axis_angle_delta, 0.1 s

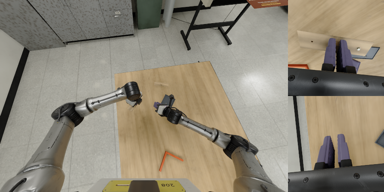R 432 -92 888, 60 53 -60, 16 -81 -56, 10. L 430 58 964, -1 0 -100, 82 -58 0, 7. Base. Head 0 69. Camera 216 0 1612, 37 0 -93, 0 -100 0

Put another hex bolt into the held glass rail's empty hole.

right position: 1.8 -4.1 -3.3; rotation: -0.40 0.86 -0.33 20.4
left position: 0.0 0.1 0.0; rotation: -0.35 0.15 -0.93 0.2; gripper: 0.0
base: 0.0 0.0 0.0
